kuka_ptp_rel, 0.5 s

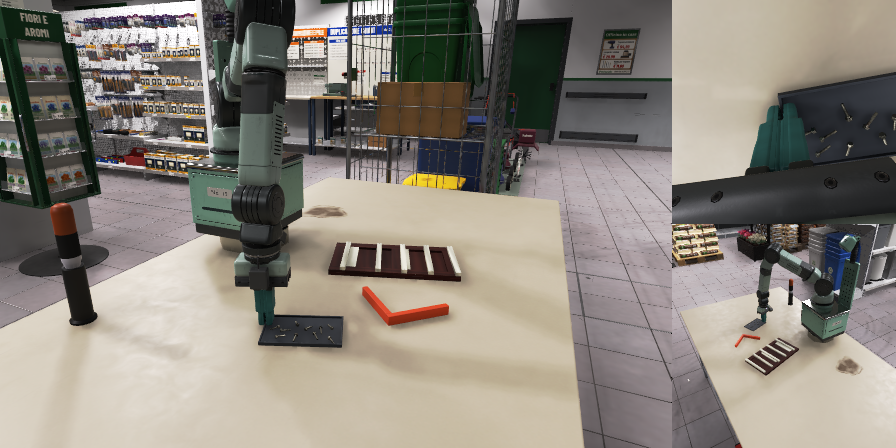R joints 43 57 -9 111 36 14 -15, 276 -363 16, 2 0 -100, 93 37 1, 3. Camera 700 -980 450, -39 86 -32, 91 41 0

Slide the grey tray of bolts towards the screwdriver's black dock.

PTP_REL {A1 1.30, A2 -0.33, A3 0.66, A4 1.06, A5 -0.15, A6 -0.96, A7 -0.93}
GRIP(0.0)
